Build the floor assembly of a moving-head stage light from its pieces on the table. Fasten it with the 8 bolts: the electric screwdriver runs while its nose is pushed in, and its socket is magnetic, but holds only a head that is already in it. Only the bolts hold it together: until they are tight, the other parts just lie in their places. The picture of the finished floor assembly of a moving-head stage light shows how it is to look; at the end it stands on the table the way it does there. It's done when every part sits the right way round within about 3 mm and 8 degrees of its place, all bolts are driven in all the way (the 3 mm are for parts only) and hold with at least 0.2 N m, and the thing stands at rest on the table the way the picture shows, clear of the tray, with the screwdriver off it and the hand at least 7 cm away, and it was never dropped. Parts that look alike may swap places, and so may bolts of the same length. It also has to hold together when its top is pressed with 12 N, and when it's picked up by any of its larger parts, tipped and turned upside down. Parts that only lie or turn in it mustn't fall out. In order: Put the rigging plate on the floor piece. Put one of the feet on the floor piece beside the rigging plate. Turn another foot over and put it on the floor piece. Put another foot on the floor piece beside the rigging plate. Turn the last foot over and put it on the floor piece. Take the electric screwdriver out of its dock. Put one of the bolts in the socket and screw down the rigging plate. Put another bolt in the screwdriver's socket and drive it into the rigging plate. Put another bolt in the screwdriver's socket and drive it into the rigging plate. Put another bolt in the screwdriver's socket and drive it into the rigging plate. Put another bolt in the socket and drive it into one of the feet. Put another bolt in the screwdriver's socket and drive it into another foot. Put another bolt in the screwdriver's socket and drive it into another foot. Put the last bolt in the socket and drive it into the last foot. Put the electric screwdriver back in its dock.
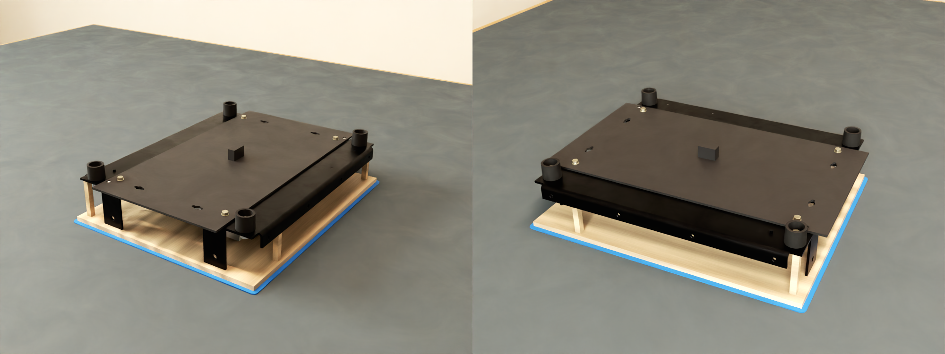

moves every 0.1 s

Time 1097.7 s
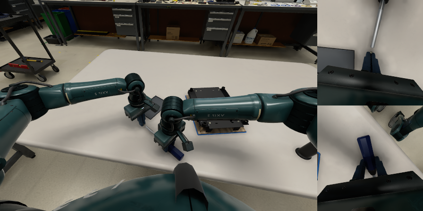C545 R506617312501600500428500430029e578547296 L478619342504600494428499431002e408555313 E510545

L497500502
L498500502
L498500502
L499500501
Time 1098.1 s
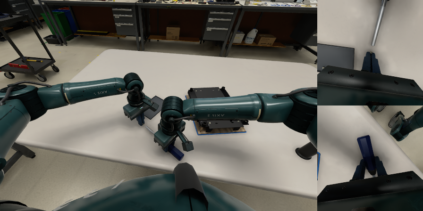C545 R506617312500600500428500430029e578547296 L477619342504600495428499430002e408555313 E510545

hold
hold
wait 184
R500501500500500500514 L499499501
L497493503501499500500
